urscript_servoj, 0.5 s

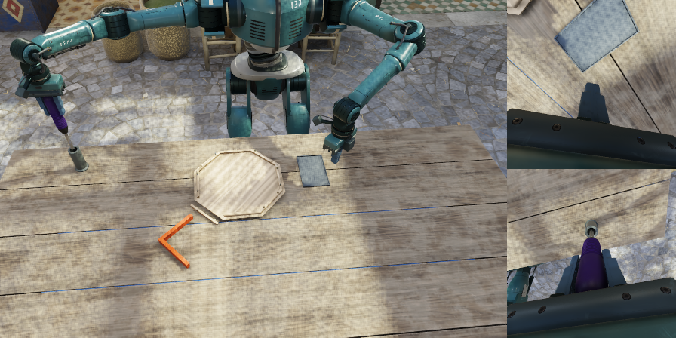R joints 92 80 -78 44 -100 100 -36, 349 -724 266, 0 0 -100, -1 -100 0, 34. L joints 97 32 -118 91 -84 65 -85, 492 161 112, 0 0 -100, -64 77 0, 0. Torso joints 406. Base. Camera 1358 -194 1064, -66 6 -75, 9 100 0
servoj([1.6071, 1.3930, -1.3677, 0.7646, -1.7393, 1.7407, -0.6327]) # right
rq_move(177) # right
servoj([1.6845, 0.5603, -2.0611, 1.5814, -1.4675, 1.1415, -1.4770]) # left
rq_move(255) # left
set_torso([0.406])
set_base([0.000, 0.000, 0.0000])

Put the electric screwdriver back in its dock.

servoj([1.4549, 1.4185, -1.4008, 0.8046, -1.6216, 1.5989, -0.6068]) # right
rq_move(255) # right
servoj([1.6845, 0.5614, -2.0613, 1.5823, -1.4680, 1.1408, -1.4770]) # left
